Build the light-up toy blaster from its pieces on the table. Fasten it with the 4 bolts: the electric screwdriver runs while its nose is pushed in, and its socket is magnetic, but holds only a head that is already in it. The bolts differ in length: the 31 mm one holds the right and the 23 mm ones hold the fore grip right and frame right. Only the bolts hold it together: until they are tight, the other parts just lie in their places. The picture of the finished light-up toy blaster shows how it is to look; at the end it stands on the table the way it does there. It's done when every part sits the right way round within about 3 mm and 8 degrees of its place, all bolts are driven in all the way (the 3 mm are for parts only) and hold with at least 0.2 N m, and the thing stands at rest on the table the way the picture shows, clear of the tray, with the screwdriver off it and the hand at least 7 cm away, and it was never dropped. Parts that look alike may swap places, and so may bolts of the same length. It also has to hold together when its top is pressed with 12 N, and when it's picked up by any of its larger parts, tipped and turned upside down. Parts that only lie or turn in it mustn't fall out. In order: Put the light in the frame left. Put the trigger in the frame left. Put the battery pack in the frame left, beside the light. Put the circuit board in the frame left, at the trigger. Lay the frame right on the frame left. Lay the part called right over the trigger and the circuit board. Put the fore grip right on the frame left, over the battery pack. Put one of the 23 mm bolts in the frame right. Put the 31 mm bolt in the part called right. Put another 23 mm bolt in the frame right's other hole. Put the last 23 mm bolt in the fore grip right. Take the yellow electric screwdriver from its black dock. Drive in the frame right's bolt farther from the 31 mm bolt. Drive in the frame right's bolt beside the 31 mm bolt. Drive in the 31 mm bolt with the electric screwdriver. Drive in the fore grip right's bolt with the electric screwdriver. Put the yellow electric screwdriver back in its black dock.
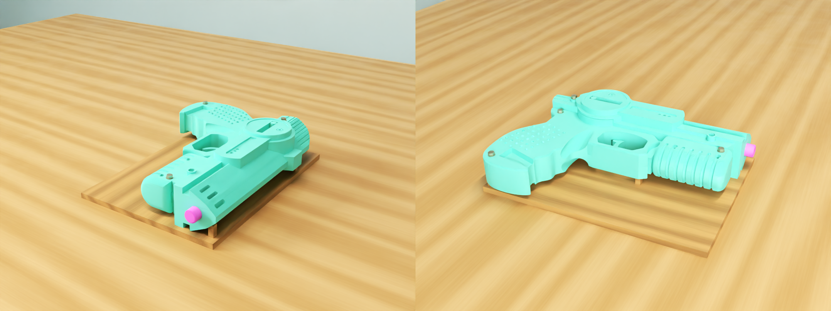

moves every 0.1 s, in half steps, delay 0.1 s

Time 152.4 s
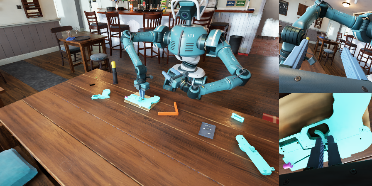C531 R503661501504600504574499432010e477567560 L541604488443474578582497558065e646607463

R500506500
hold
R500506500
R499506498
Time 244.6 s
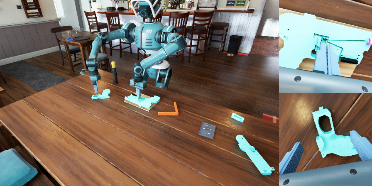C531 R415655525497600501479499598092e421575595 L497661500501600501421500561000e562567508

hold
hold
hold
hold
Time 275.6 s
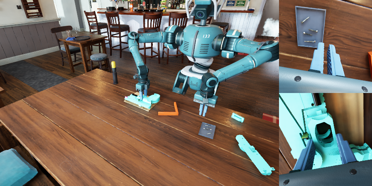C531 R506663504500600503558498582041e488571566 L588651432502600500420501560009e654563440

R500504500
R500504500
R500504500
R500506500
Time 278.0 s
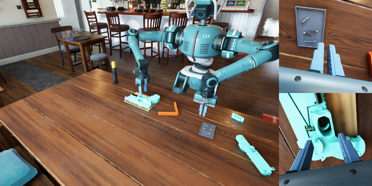C531 R506651504500600502558498582049e488566570 L588651432502600500420501560009e654563440

R500488500
hold
hold
hold
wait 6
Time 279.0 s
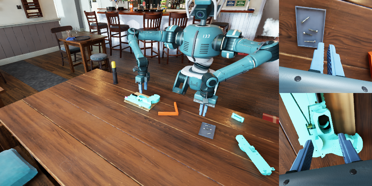C531 R506648504500600503558498582049e487565571 L588651432502600500420501560009e654563440

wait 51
L503500497500498500540
L509500489500496500540
L519502478500492500540
L531502463500486500540
L544504449500482500540
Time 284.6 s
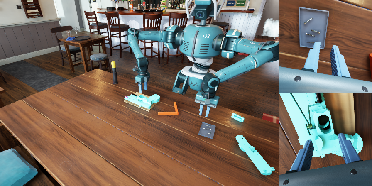C531 R506648504500600503558498582049e487565571 L590651430502600500418501558026e656563440

L553504436500476500540
L559504428500474500540
L561504428500474500540
L563504427498472501540e530504502
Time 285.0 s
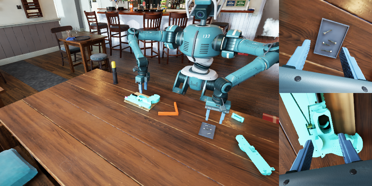C531 R506648504500600503558498582049e488565571 L600652418501600501410501544062e664565441

L563506425498472501535
L563506425500472500500
L563506425500472500500
L561502426498474501500
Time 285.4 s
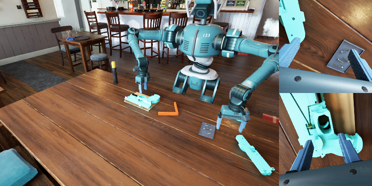C531 R506649504500600503558498582049e488564570 L613653402501600501403501525098e669567441

L561502426498474501500
R500500500 L556504431500474500500
L550504439500478500500
L539504452499484498500
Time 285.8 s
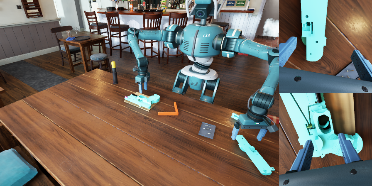C531 R506648504500600503558498582049e488564570 L626654387500600501400500505106e670571441

L528502467498488499500
L516500481498492501500
hold
hold
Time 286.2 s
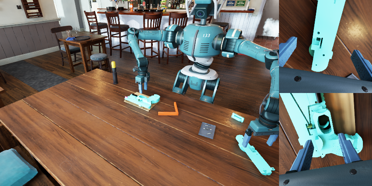C531 R506649504500600503558498582049e487564570 L632654379500600501400500496106e667573440

hold
L500500500
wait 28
L500500500500500500472
L500506500
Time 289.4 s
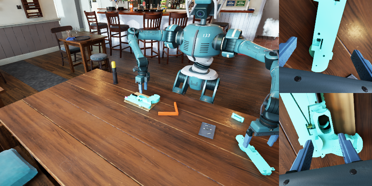C531 R506649504500600503558498582049e488564570 L632654379500600500400500496106e667574440

L501512502
L501524504
L502534506501498498500
L502540506
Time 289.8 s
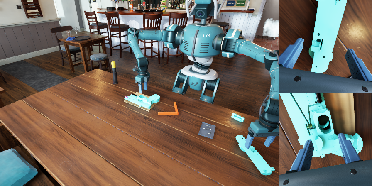C531 R506649504500600503558498582049e488564570 L633658380500600501400500495078e666576440

L501540504500498500500
L502534501
L500522500
L500510500
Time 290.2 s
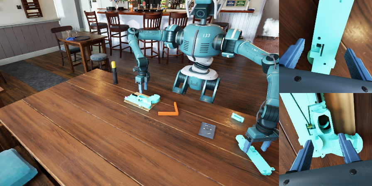C531 R506649504500600503558498582049e488564570 L633665380501600501400501494078e665579440

hold
hold
L500500500
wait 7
L500504500
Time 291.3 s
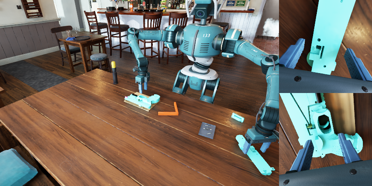C531 R506649504500600503558498582049e488564570 L633666380501600501400501494078e665580441

L500508500
L498512501
L498514501
L500516500
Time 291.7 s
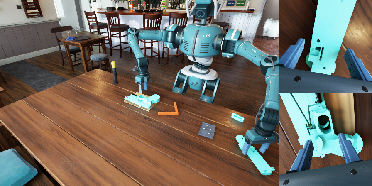C531 R506649504500600503558498582049e488564570 L633668380501600501400501494078e664581441

L502516501
L501512502
hold
L499500498
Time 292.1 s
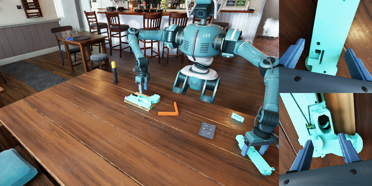C531 R506649504500600503558498582049e488564570 L633671381501600501400501494078e663583441

L499500498500500500460
L500500500500500500460
L500500500500500500460
L500500500500500500460
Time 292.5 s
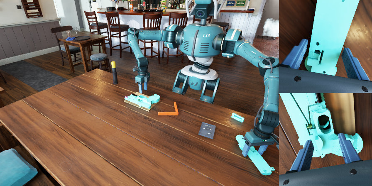C531 R506649504500600503558498582049e488564570 L633671381501600501400501494063e663583441

L500500500500500500460
L500500500500500500490
L500500500500500500490
L500500500500500500490
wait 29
R500500500500500500503 L500498500
R503498497498502499500 L500492500
R509496495493504496500 L498482501
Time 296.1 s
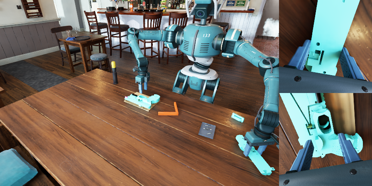C531 R506649504500600503558498582049e488564570 L633671380501600501400501494056e663583441

R516492491487504489500 L497466503
R524490487481506484500 L492454510505498503500
R529486484476508482500 L483450521510496506500
R535484482474510480500 L468454534515494510500
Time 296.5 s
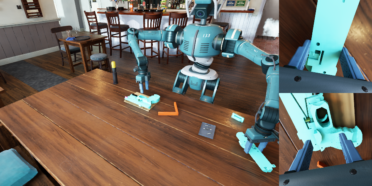C531 R509647502507600494560501580052e487565574 L632665381500600502400500494056e665579441

R534482480473510478500 L457462547523492515500
R536482480473510476500 L447470558527490517500
R535482478472510474500 L442474563532488518500
R534482480472508474500 L441474564532488518500e494498500
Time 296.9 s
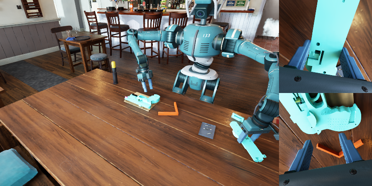C531 R516643499521594474566506575052e486568582 L623657391490598516401492488056e668576441

R534480480473508476500 L439474564532490518500
R534478480473510476500 L439476564532490518500
R537480482474508474500 L441478566533490516500
R534478480474508474500 L442476563533490516500
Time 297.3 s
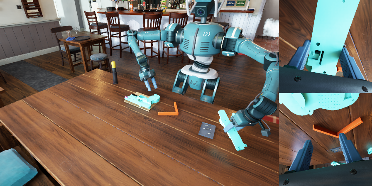C531 R523640495534582455572507569052e486571588 L610651405475590537404483477056e667577441

R534478480474508474500 L441476564533490516500
R533478483474506474500 L442478563535490515500
R533476485474506472500 L442478563535492515500e489514499
R533476485474506472500 L442478561535492513500
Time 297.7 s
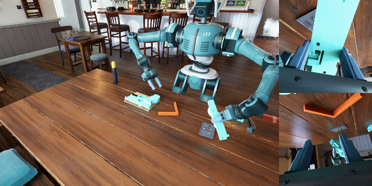C531 R530635491546565439577505563052e486577593 L598646418463575555408480465056e665580441

R533476485476506471500 L440480562535492513500
R532476481476504473500 L442482563535494513500
R533482477479504477500 L444486563535494513500
R533488475482504480500 L442484563537494513500
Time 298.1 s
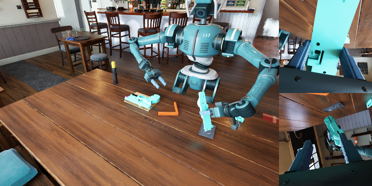C531 R537630487554543427580500560052e488588596 L585642432453555569413481455056e663584441

R530494473486502487500 L444486561537494513500
R526500474492502492500 L446486560536496511500e478530504
R519502478 L446486560534496511500
R511504487 L444486561536496511500
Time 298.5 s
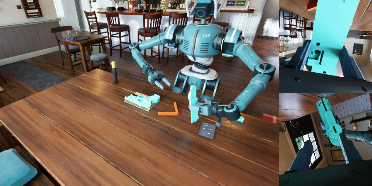C531 R543629482556529423581498558052e490598593 L573638445446531579416487448056e658591442

R504500493 L445486558537498513500
L445488556537498513500
L445486556536498511500e460540519
L447488556534500511500
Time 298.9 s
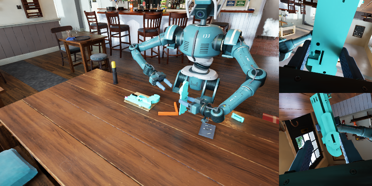C531 R545629480556529422582497558052e490599591 L561635457443505582418494443056e652600445

L453488550532500510500
L461492541527500507500
L472492528518500505500
L484496519512502505500
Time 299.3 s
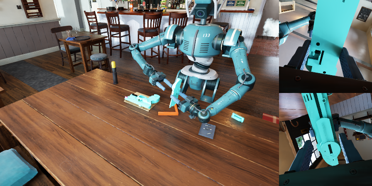C531 R545629480556529422582497558052e490598591 L551632467444482581418502443056e644608449

L494496508
L499498502
hold
hold
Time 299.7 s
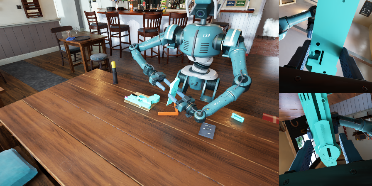C531 R545629480556529422581497558052e490598591 L549631469445477580417503444056e642610451

L500500500
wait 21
R501500498500500500489
R504502493
R508504483500502500500
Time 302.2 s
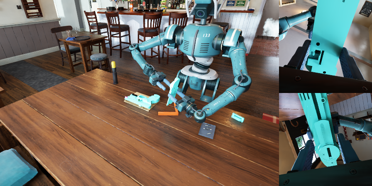C531 R545629479556529422582497558041e490598590 L549631469445477580417503444056e642610451

R514506475501502502500
R517506473501502502500
R516506475
R512506482
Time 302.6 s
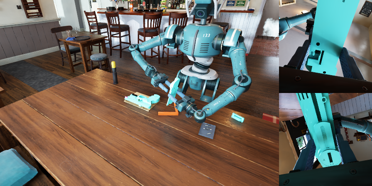C531 R548631475555530422582498557041e490598585 L549631469445477580417503444056e642610451

R508504490
R503502495
hold
hold
